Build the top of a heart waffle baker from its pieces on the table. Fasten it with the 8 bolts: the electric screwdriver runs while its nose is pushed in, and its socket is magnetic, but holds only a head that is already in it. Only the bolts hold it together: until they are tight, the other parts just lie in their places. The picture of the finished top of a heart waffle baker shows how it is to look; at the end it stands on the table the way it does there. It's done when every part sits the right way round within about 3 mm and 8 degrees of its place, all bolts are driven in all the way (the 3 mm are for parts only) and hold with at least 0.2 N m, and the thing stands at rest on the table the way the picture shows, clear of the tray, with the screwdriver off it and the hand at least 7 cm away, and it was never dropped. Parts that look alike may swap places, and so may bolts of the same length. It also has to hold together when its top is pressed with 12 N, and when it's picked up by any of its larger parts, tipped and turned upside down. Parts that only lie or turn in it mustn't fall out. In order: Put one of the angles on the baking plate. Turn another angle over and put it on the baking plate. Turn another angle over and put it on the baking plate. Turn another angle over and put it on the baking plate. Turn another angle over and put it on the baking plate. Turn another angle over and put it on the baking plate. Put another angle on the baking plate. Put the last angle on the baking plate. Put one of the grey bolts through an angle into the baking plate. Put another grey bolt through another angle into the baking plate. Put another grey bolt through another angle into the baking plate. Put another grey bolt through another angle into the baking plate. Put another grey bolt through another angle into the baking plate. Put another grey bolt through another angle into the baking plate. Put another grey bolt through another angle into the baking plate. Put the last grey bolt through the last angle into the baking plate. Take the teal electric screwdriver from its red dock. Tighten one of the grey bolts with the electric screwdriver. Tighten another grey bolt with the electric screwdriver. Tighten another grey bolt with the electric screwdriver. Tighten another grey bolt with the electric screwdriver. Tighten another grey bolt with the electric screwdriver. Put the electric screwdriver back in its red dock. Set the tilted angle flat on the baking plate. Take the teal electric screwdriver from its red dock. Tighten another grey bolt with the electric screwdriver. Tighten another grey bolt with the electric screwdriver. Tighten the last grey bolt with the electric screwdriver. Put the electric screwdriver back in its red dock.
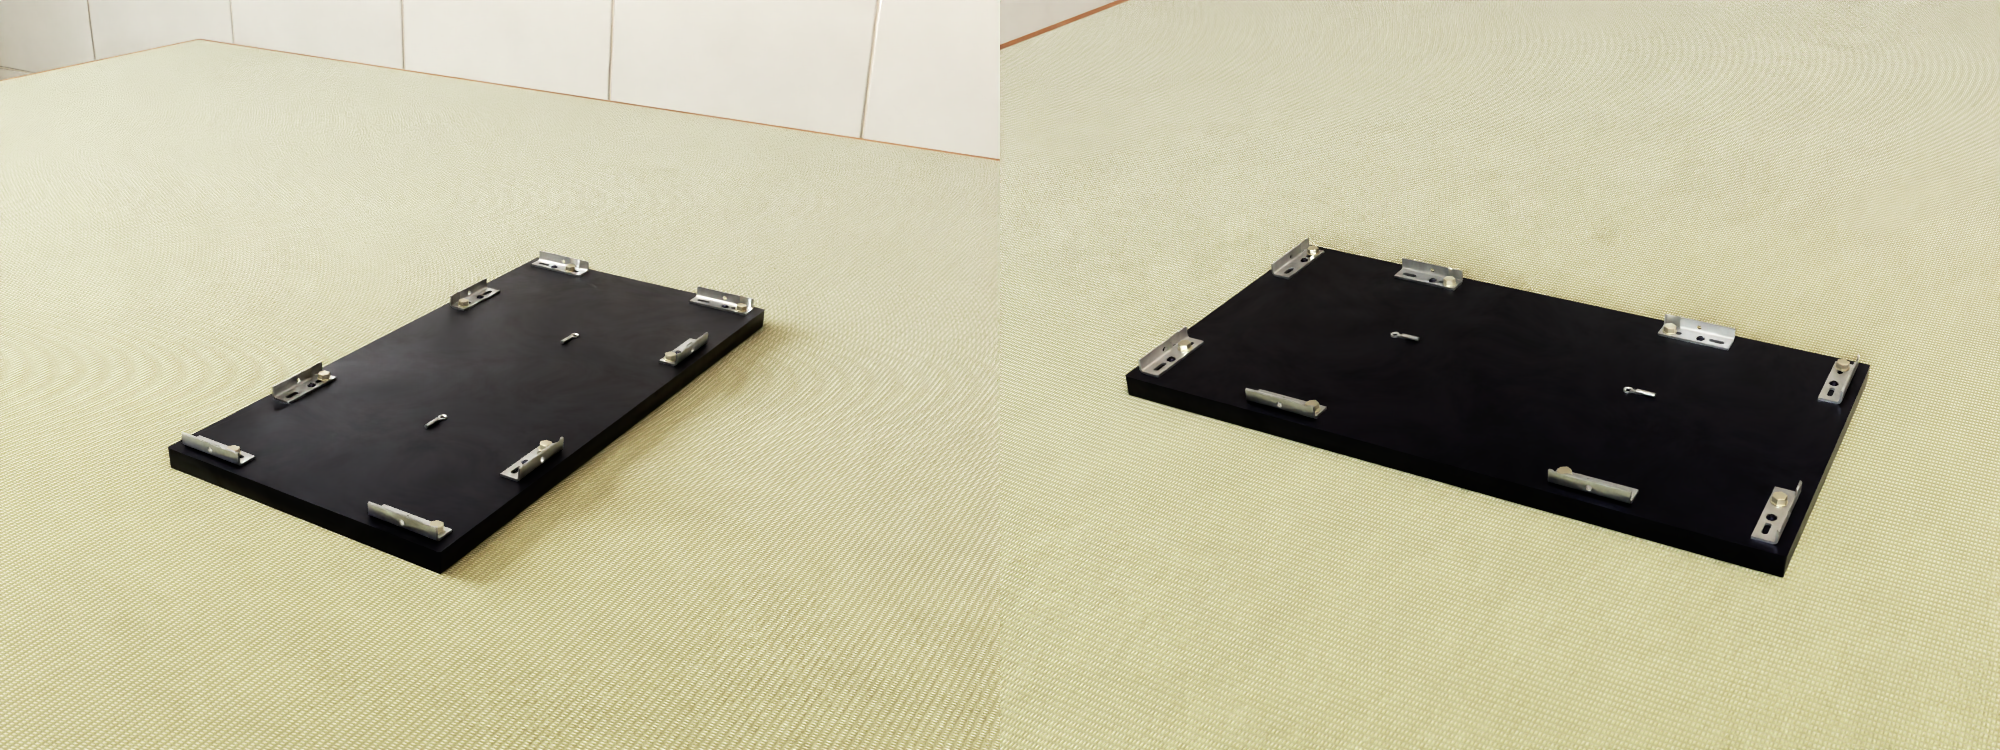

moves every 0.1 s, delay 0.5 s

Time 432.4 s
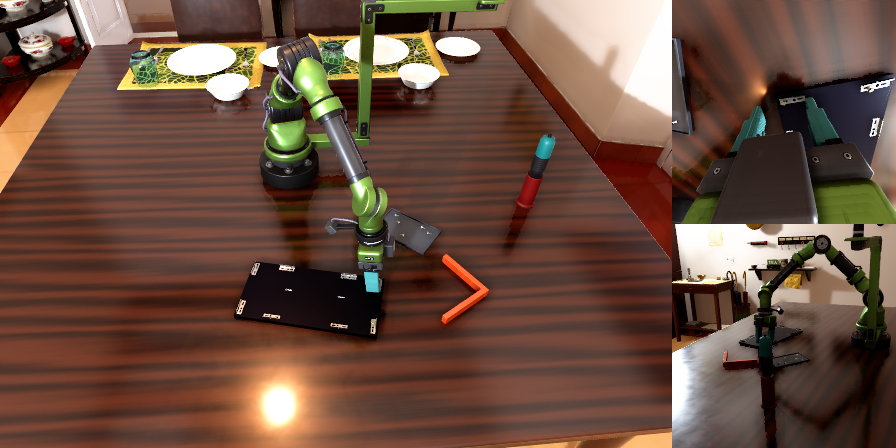C544 R521709424510599498483499402061e481604476

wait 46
R500498500
R500495501500500500495
R501490502500501501500
R502486504501501503500
R506488511502504508495
R511493521503507513500
R516497530505509518495
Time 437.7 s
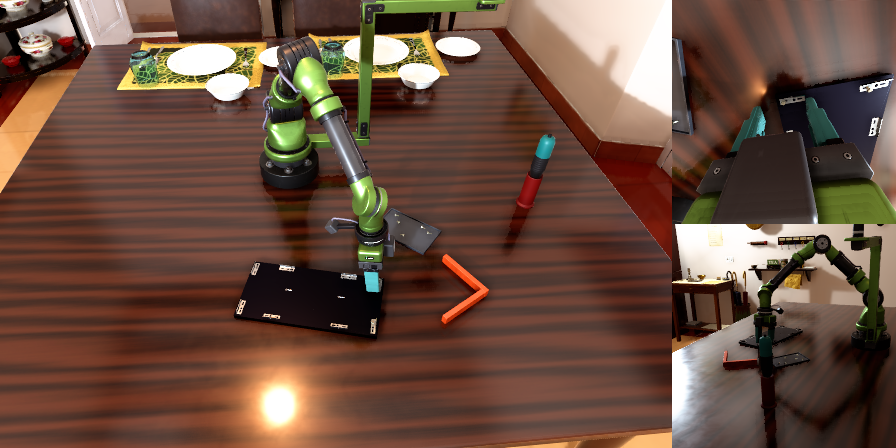C544 R521708424510599498483499402061e481604476

R519498537507512523500
R521499542509513525495
R521499544510514525500
R520499543510513523495
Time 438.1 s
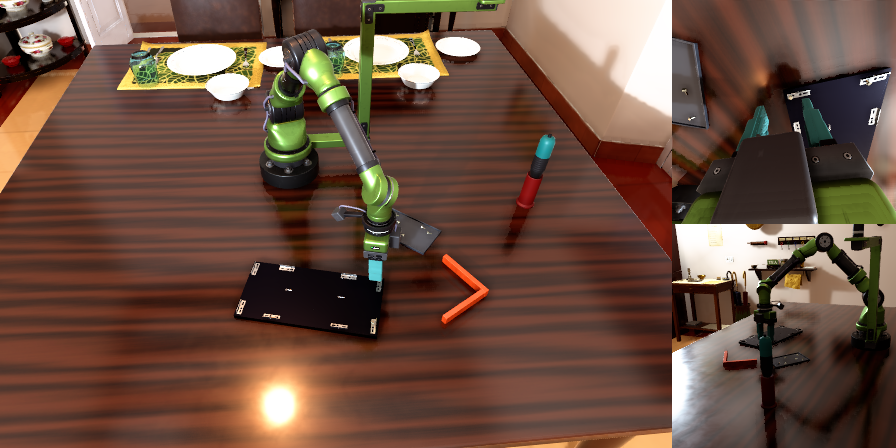C544 R523703428501600499478500402051e484601480

R519499539511512520500
R515502531510509515495
R509507521507506510500
R504509512504504506494
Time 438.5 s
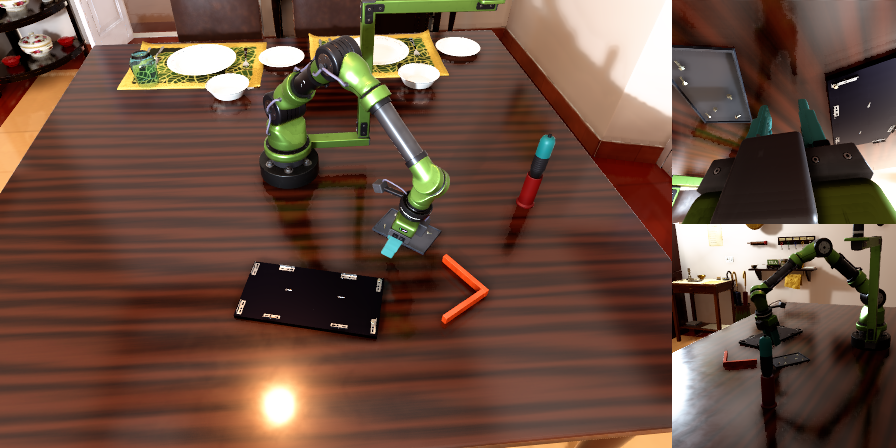C544 R530702442473596511463500407041e500606484

R500509505
hold
R500502500
hold
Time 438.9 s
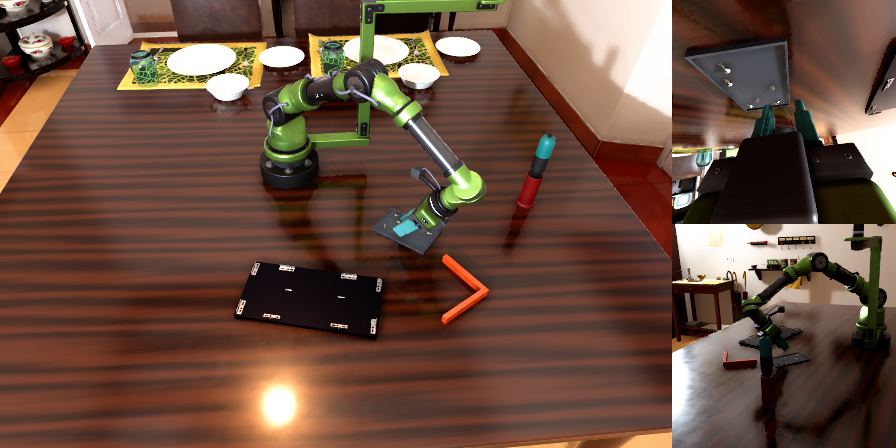C544 R538702459449580531447499415031e515619484

R500500500
hold
hold
hold
